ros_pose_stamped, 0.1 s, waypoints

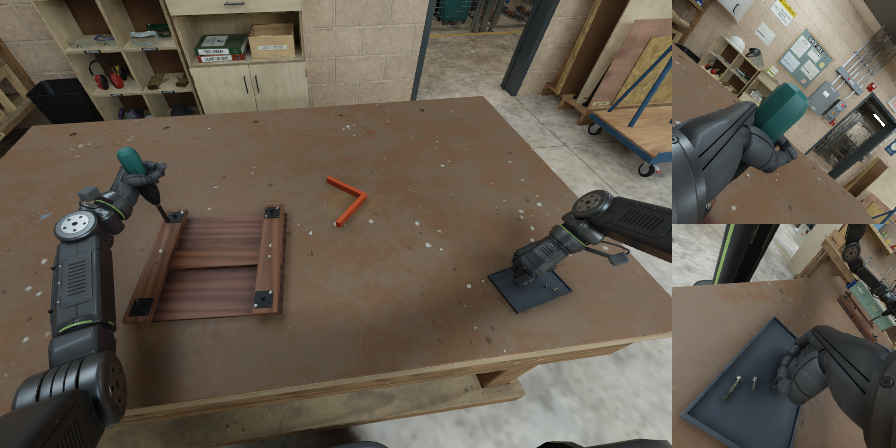R 419 -466 -1, 0 0 -100, -26 96 0, 0, tips 15 33 89, 16 45 90, 6 36 54, -8 34 49, -18 33 44. L 700 296 184, 50 -87 -1, -86 -50 -9, 0, tips 12 -37 97, 18 -23 95, 6 -33 65, -8 -32 64, -19 -31 62. Base. Camera 128 -11 596, 65 -8 -75, -12 -99 0
right_pose: {position: {x: 0.4195, y: -0.4661, z: -0.0007}, orientation: {x: -0.132, y: 0.991, z: 0.001, w: 0.002}}
right_gripper: {position: 0.0000}
right_thumb: {thumb_x: 0.0149, thumb_y: 0.0335, thumb_z: 0.0890}
right_index: {index_x: 0.0161, index_y: 0.0449, index_z: 0.0902}
right_middle: {middle_x: 0.0057, middle_y: 0.0363, middle_z: 0.0543}
right_ring: {ring_x: -0.0081, ring_y: 0.0339, ring_z: 0.0491}
right_little: {little_x: -0.0176, little_y: 0.0331, little_z: 0.0443}
left_pose: {position: {x: 0.7000, y: 0.2960, z: 0.1844}, orientation: {x: 0.599, y: -0.383, z: 0.624, w: 0.323}}
left_gripper: {position: 0.0000}
left_thumb: {thumb_x: 0.0115, thumb_y: -0.0374, thumb_z: 0.0967}
left_index: {index_x: 0.0179, index_y: -0.0230, index_z: 0.0947}
left_middle: {middle_x: 0.0056, middle_y: -0.0333, middle_z: 0.0645}
left_ring: {ring_x: -0.0083, ring_y: -0.0320, ring_z: 0.0636}
left_little: {little_x: -0.0189, little_y: -0.0312, little_z: 0.0624}
base: {forward: 0.0000, left: 0.0000, turn_left: 0.000}

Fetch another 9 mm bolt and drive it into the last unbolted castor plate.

right_pose: {position: {x: 0.4197, y: -0.4652, z: -0.0017}, orientation: {x: -0.133, y: 0.991, z: -0.001, w: 0.000}}
right_thumb: {thumb_x: 0.0149, thumb_y: 0.0375, thumb_z: 0.0879}
right_index: {index_x: 0.0169, index_y: 0.0411, index_z: 0.0890}
right_middle: {middle_x: 0.0057, middle_y: 0.0368, middle_z: 0.0534}
right_ring: {ring_x: -0.0082, ring_y: 0.0340, ring_z: 0.0489}
right_little: {little_x: -0.0175, little_y: 0.0341, little_z: 0.0437}
left_pose: {position: {x: 0.6996, y: 0.2961, z: 0.1792}, orientation: {x: 0.595, y: -0.385, z: 0.625, w: 0.327}}
left_thumb: {thumb_x: 0.0215, thumb_y: -0.0556, thumb_z: 0.0886}
left_index: {index_x: 0.0217, index_y: -0.0046, index_z: 0.0774}
left_middle: {middle_x: 0.0058, middle_y: -0.0342, middle_z: 0.0590}
left_ring: {ring_x: -0.0087, ring_y: -0.0339, ring_z: 0.0550}
left_little: {little_x: -0.0180, little_y: -0.0332, little_z: 0.0502}
base: {forward: 0.0001, left: 0.0008, turn_left: -0.001}
